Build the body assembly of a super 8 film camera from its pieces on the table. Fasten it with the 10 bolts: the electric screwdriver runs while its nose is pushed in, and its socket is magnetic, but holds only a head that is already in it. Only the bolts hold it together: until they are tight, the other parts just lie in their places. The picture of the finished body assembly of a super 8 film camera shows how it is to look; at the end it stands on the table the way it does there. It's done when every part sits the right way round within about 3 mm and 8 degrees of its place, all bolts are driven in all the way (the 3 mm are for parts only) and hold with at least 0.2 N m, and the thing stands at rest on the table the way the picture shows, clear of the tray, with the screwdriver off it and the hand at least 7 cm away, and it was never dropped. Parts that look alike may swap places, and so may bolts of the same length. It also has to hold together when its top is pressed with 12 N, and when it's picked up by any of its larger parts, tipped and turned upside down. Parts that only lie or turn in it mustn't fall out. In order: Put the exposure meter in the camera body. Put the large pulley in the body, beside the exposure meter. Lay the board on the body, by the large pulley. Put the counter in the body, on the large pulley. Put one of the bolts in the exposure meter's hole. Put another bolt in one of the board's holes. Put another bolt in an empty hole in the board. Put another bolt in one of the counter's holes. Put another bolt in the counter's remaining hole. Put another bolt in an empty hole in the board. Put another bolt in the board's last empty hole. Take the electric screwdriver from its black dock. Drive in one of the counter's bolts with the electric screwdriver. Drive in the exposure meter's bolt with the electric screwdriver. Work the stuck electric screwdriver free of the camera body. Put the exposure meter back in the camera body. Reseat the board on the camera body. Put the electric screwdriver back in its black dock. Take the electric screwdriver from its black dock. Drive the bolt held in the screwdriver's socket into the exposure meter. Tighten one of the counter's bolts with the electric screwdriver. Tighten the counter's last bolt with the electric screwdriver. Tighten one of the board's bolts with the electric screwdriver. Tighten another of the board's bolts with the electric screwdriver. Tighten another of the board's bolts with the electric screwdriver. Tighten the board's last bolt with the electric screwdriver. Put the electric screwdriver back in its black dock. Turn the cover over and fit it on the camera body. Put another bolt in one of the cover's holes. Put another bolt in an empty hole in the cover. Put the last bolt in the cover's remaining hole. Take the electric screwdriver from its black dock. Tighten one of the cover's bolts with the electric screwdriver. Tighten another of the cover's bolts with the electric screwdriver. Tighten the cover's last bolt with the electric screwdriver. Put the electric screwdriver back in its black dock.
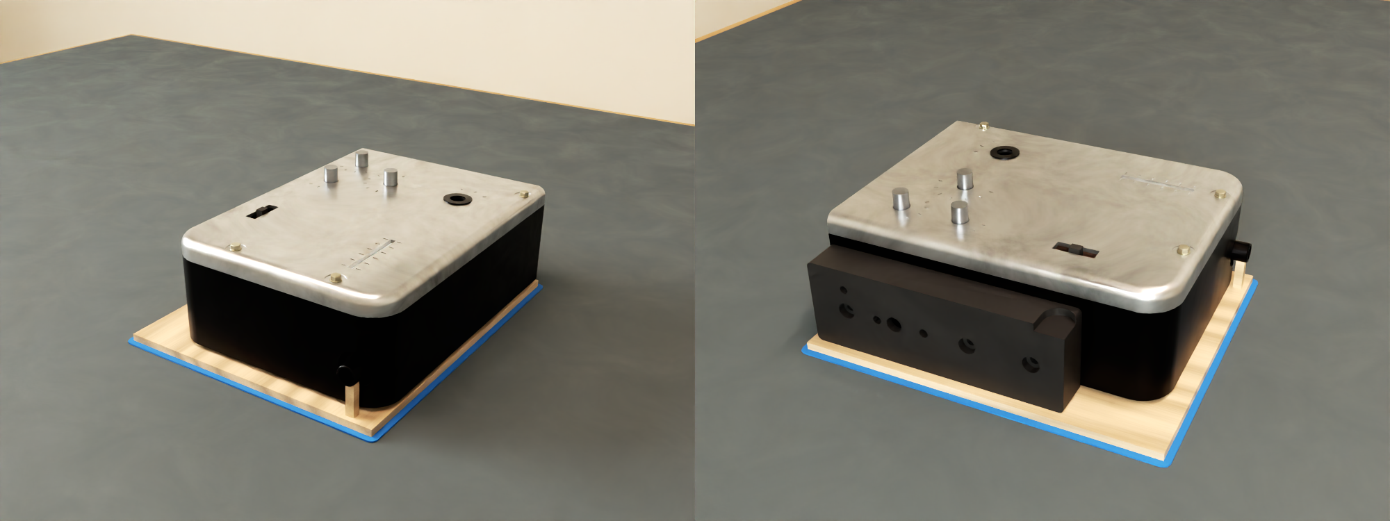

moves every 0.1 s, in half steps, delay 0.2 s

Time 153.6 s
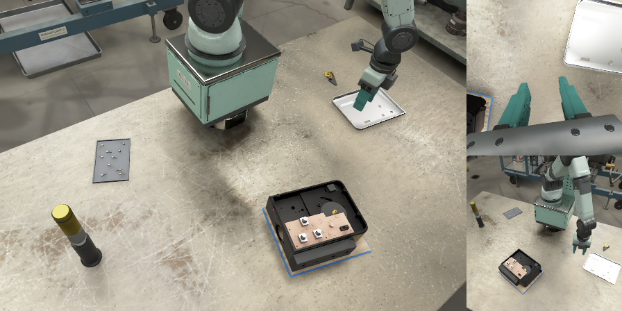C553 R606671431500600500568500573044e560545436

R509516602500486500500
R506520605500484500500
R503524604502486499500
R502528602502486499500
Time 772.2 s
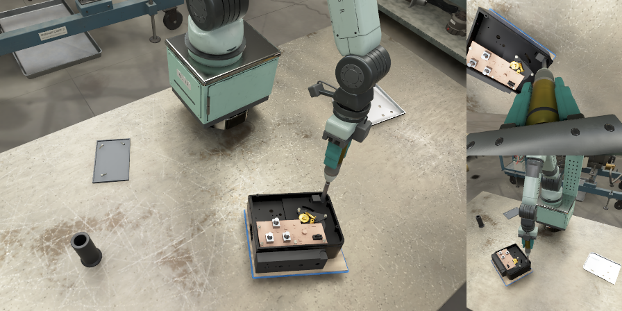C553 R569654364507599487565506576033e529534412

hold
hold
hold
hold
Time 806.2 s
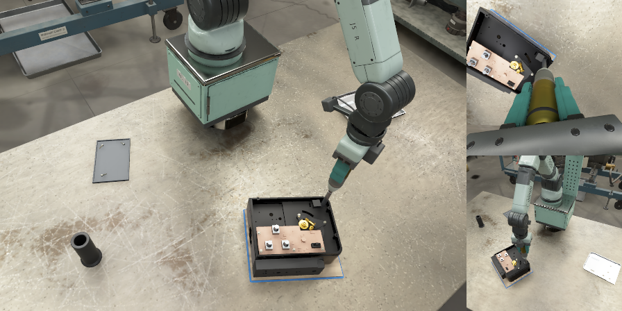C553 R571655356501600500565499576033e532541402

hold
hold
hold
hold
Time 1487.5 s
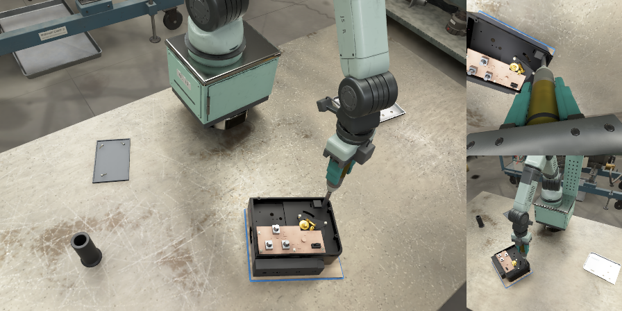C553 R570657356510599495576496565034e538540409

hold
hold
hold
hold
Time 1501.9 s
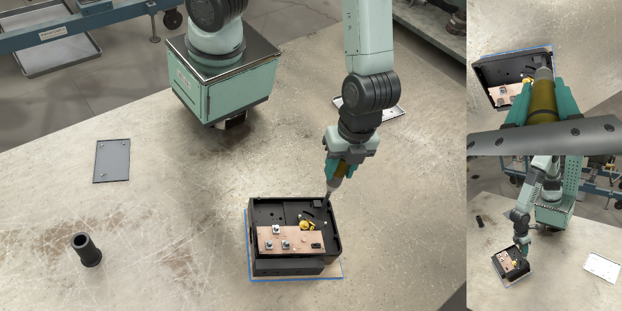C553 R569657356506600494600494508033e543541413

hold
hold
hold
hold
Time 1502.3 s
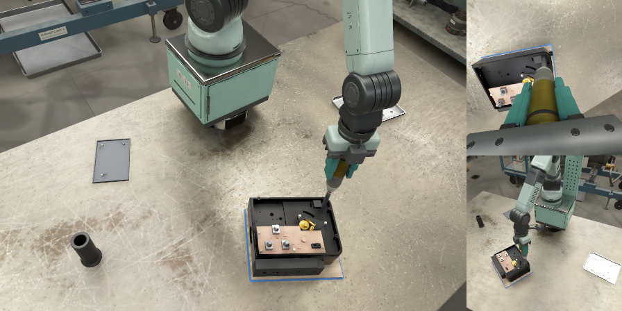C553 R570657356506600494600494506033e544541414

hold
hold
hold
hold
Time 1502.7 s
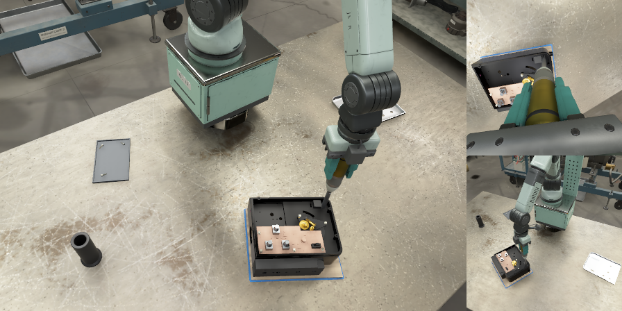C553 R569657357506600494600494507034e544541414

hold
hold
hold
hold
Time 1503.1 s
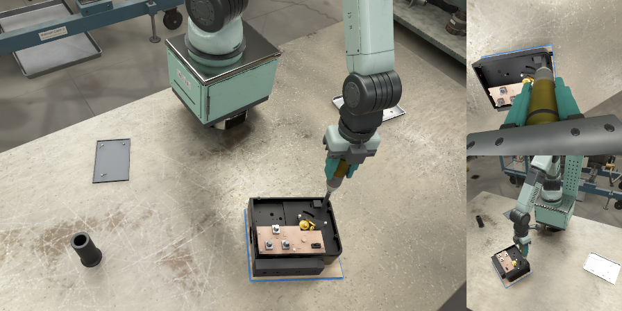C553 R570657357506600494600495508033e544541414

hold
hold
hold
hold
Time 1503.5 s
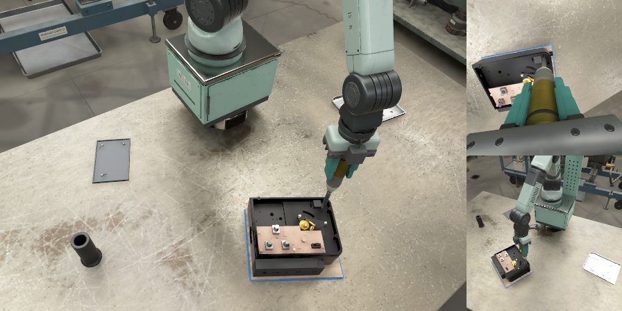C553 R570657357506600494600495507034e544541414

hold
hold
hold
hold
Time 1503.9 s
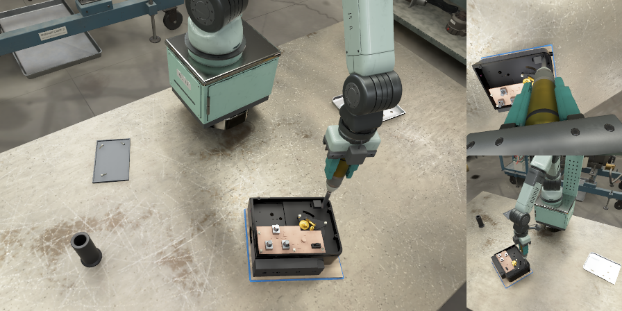C553 R570657356506600495600495506033e544541413

R497506499
R497502499
R496506498
R498504497
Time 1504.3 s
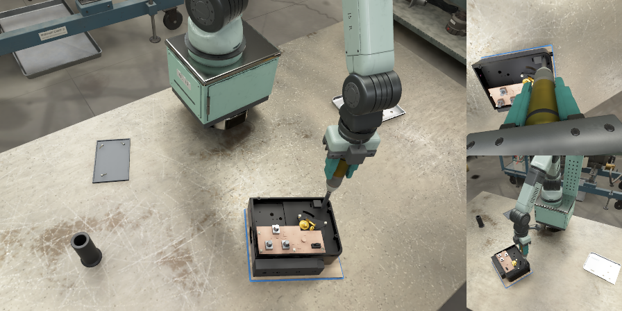C553 R570657357506600494600495507034e544541414

hold
hold
R496508498
R496510498
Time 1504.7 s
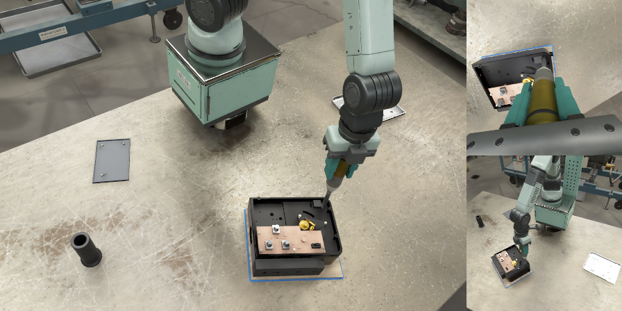C553 R570657357506600494600495508033e544541414

R499510498
hold
hold
hold
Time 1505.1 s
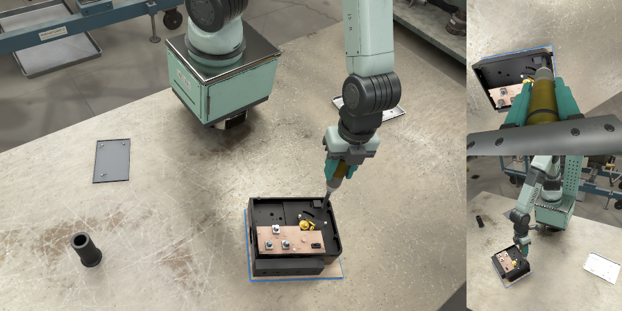C553 R570657357506600495600495506034e544542413

hold
hold
hold
hold
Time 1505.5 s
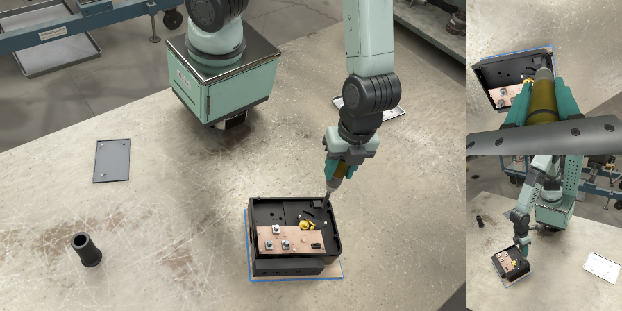C553 R570658357506600495600495507033e544542413

hold
hold
hold
hold
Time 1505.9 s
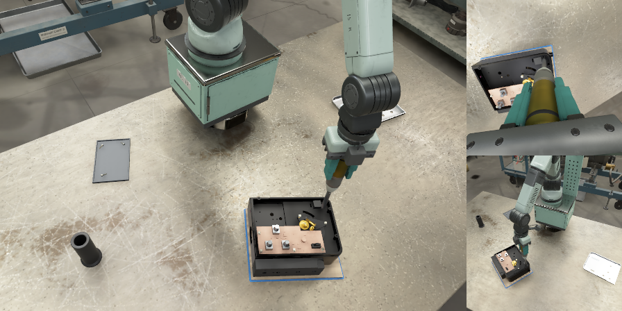C553 R570658357506600495600495506034e544542413

R498510497
R498510497
R499510498
R499512498
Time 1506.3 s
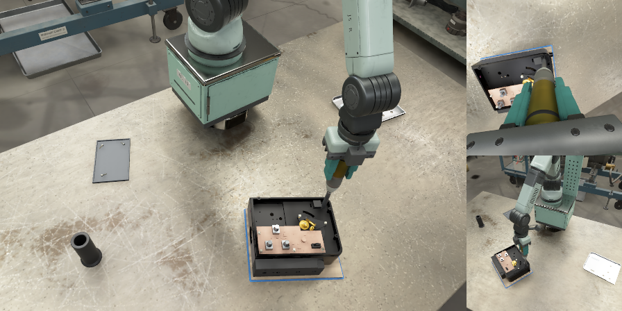C553 R570658357506600495600494507034e544542413

hold
hold
hold
hold
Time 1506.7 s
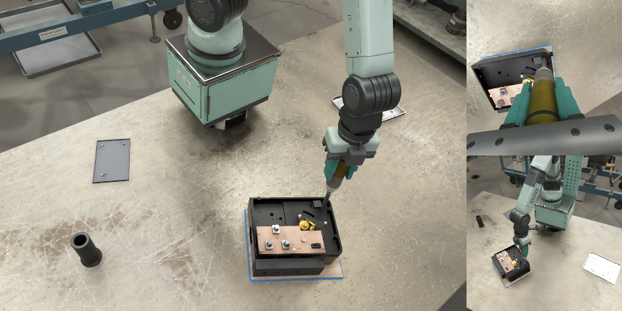C553 R570658356506600495600495506033e544542413

hold
hold
hold
hold
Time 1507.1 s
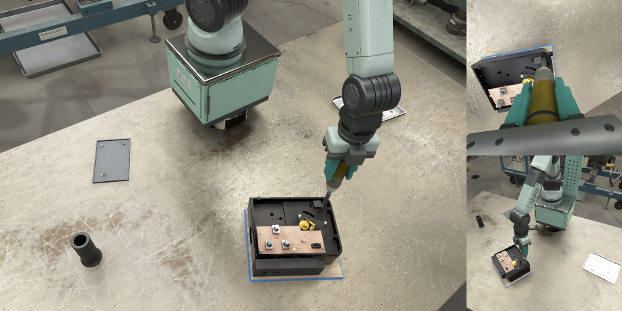C553 R570658356506600494600495506034e544542413

hold
hold
hold
R498514501
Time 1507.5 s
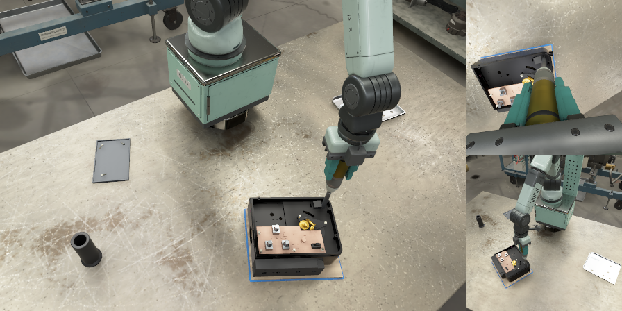C553 R570658356506600494600494506034e544542413

hold
R498516501
hold
hold
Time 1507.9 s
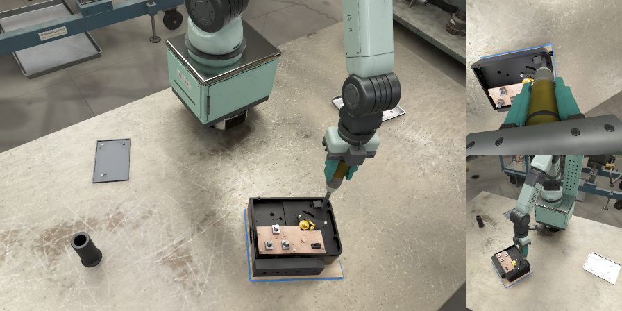C553 R570658356506600494600494506034e544542413

hold
hold
hold
hold
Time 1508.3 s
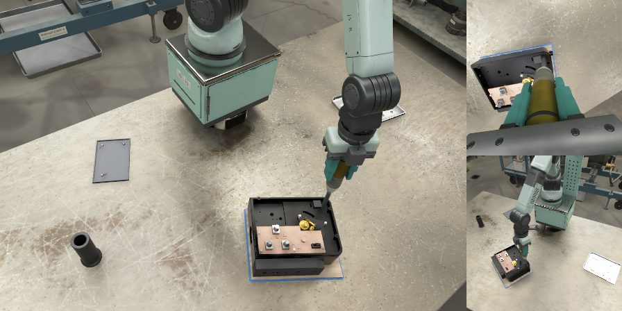C553 R570658356506600494600495506034e544542413

hold
hold
hold
hold
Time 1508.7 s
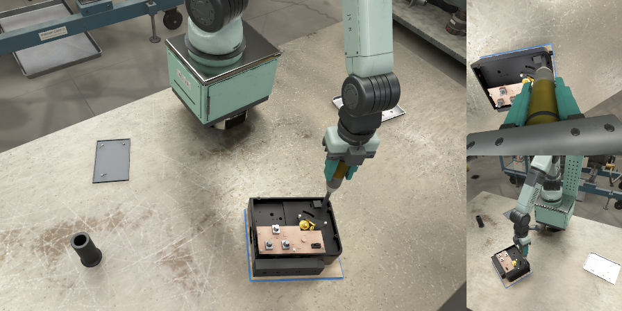C553 R570658356506600493600495506034e544542413

R497516502503500498500
R496518500502500496500
R494520501502500496500
R494520501503500493500
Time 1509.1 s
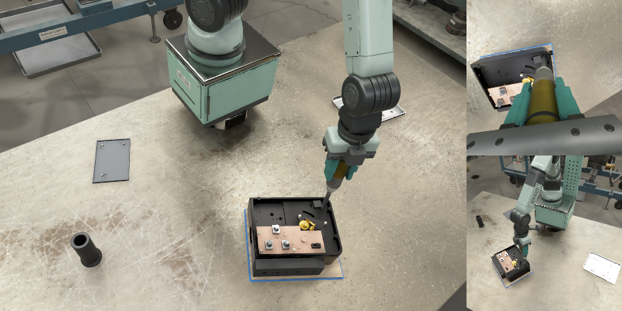C553 R570658356506600493600494506034e544542413

hold
R497522502
R498520501
R497520502
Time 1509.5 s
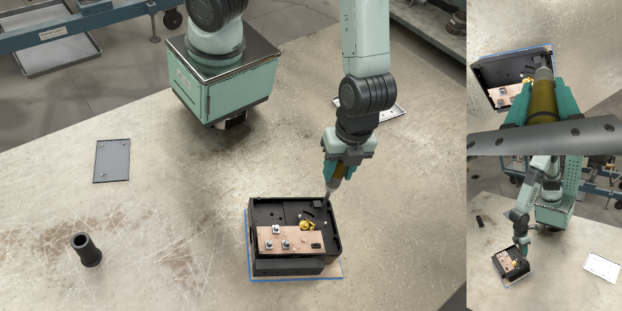C553 R569658356508599494600493506034e543541413

R497520502502500496500
hold
hold
hold
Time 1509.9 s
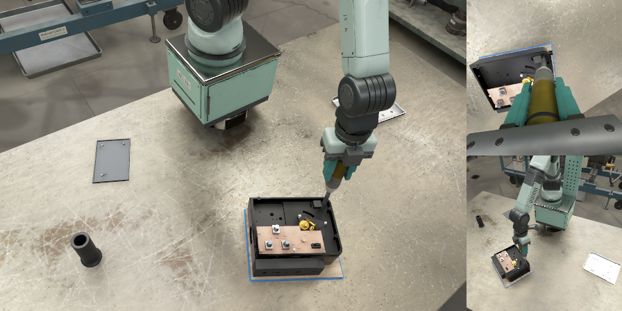C553 R569658356508599493600493506034e543541413

hold
hold
hold
R497520502504500495500
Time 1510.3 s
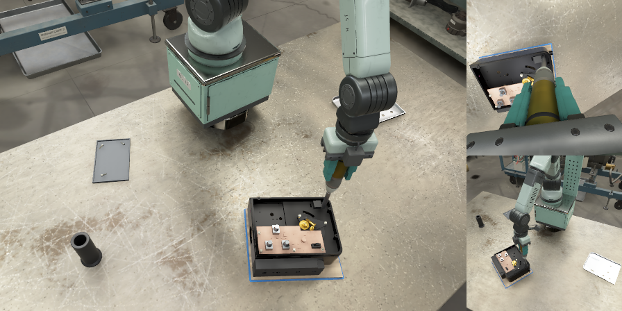C553 R569658356507599493600493506034e543541413

R496522500503500493500
R494524501504500491500
R500498500500500500500
hold
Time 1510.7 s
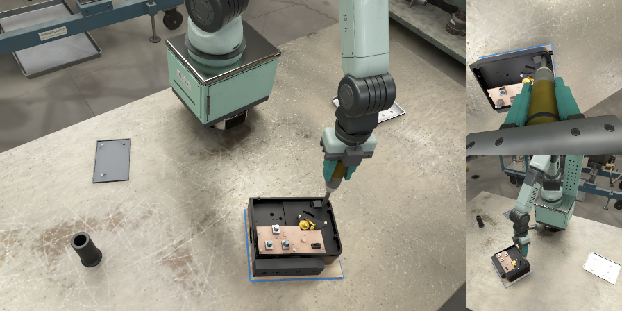C553 R569658356508599493600493506034e543541413

hold
hold
hold
hold
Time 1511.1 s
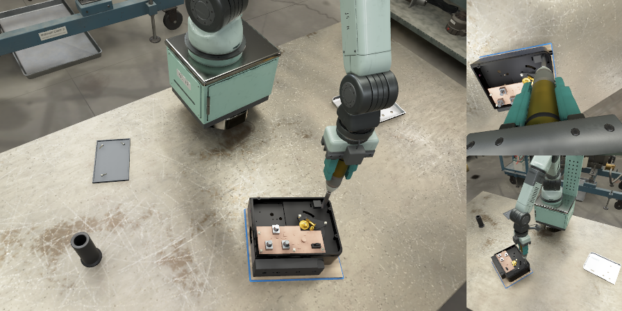C553 R569657356507599493600493506034e543541413

hold
hold
hold
hold
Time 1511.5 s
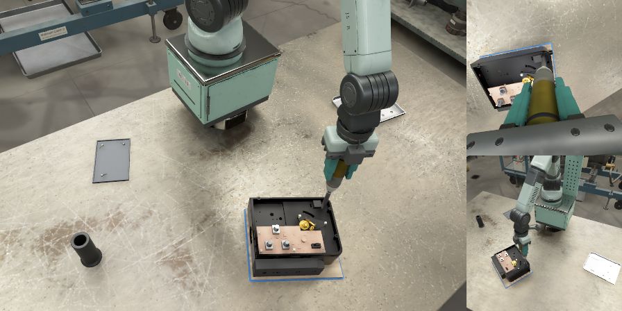C553 R569657356507599492600494506034e543541414

hold
hold
hold
hold
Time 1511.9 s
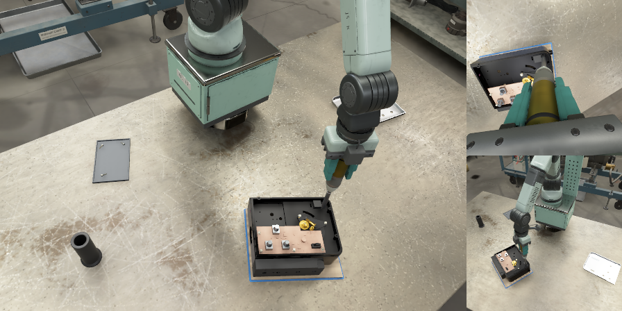C553 R569657356507599492600493506034e543541413

hold
hold
hold
hold
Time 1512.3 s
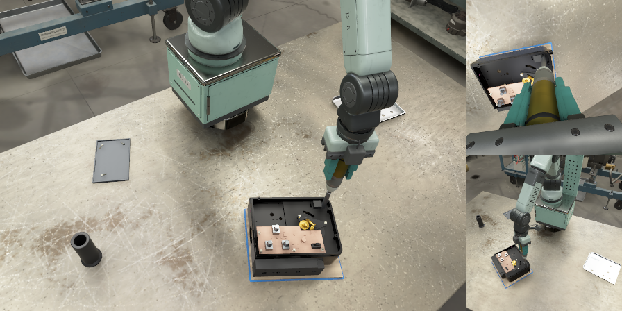C553 R569657356507599492600494506034e543541414

hold
hold
hold
hold
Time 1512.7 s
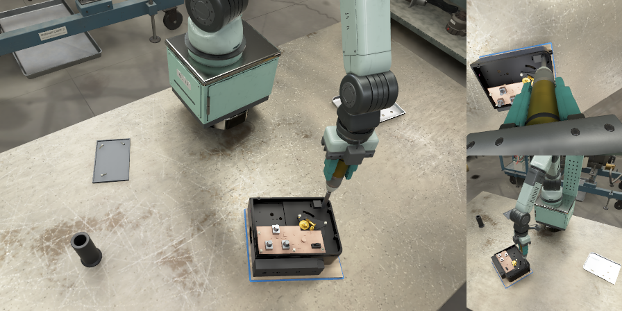C553 R569657356507599492600494506034e543541413

hold
hold
hold
hold
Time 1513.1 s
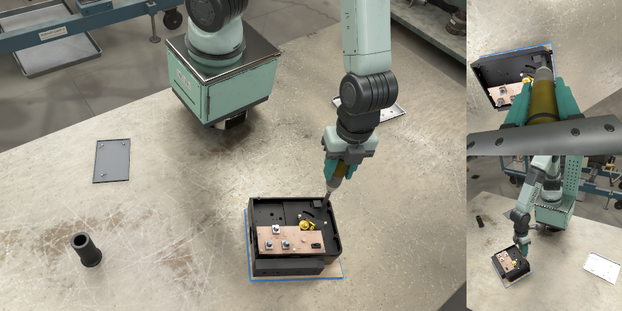C553 R569657356507599492600493506034e543541413

R497506499
R497504499
hold
hold
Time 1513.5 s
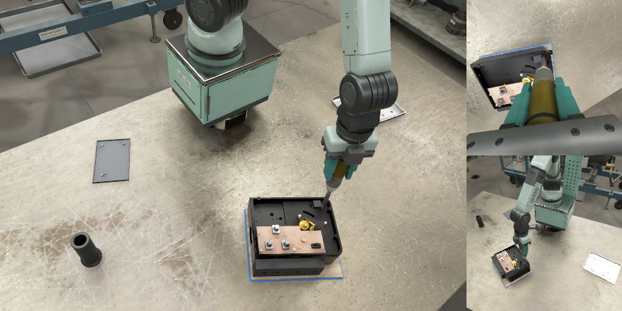C553 R569658356507599492600494507034e543541413

hold
hold
hold
hold
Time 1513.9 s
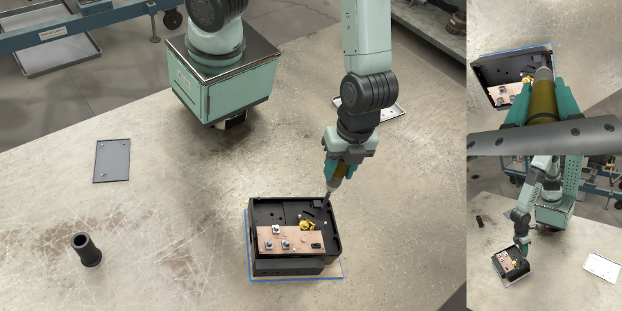C553 R569657356507599492600494507034e543541414

hold
hold
hold
hold
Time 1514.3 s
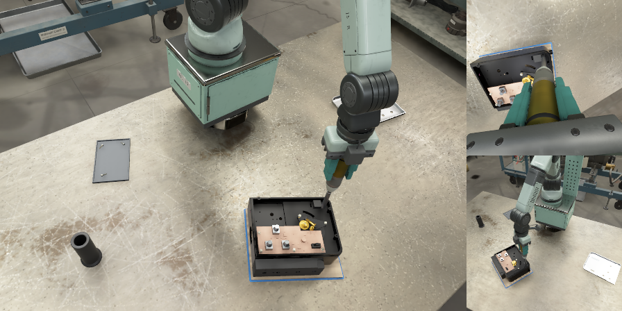C553 R569657356507599492600494507034e543541414

hold
hold
hold
hold
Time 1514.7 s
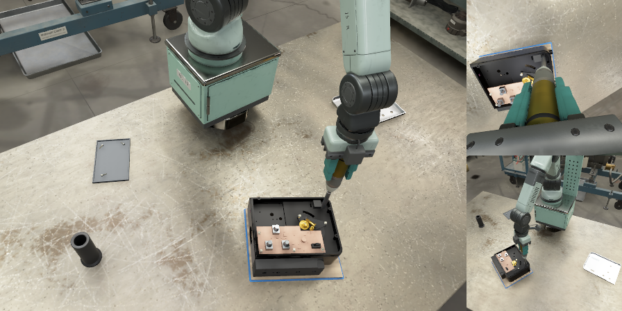C553 R569657356507599492600494507034e543541414

hold
hold
hold
hold
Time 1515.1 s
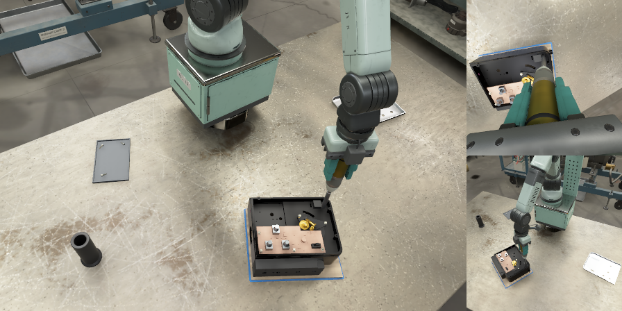C553 R569657356507599492600493507034e543541413

hold
hold
hold
hold
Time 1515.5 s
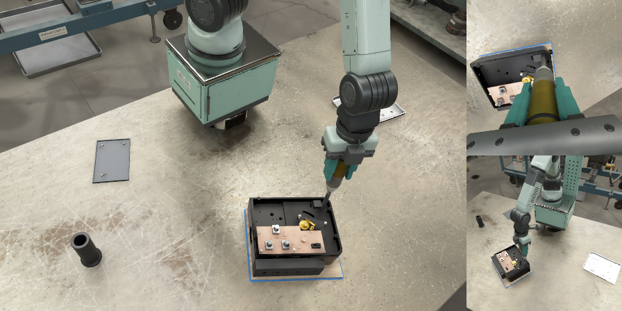C553 R569657356507599492600493507034e543541414

hold
hold
hold
hold
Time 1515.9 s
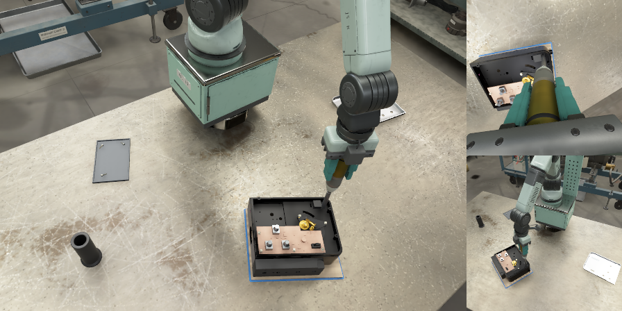C553 R569657356507599492600494507034e543541414

hold
hold
hold
hold
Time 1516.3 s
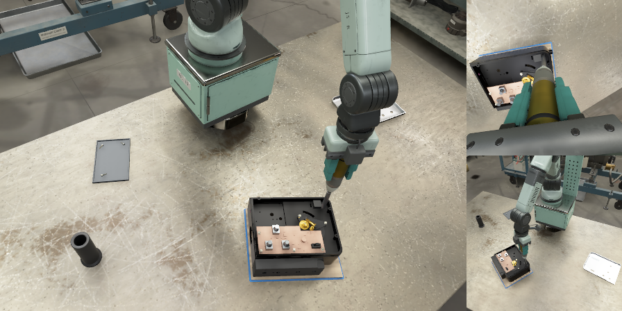C553 R569657356507599492600494507034e543541414

hold
hold
hold
hold
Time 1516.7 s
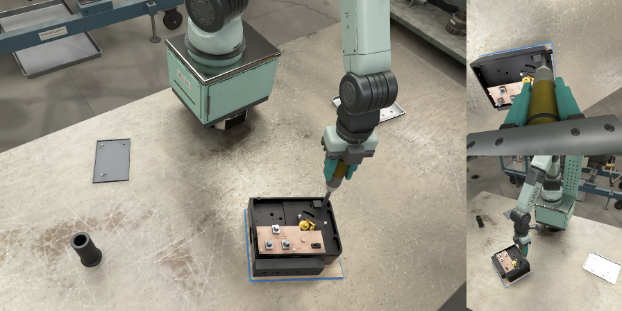C553 R569657356507599492600494506034e543541414

hold
hold
hold
hold
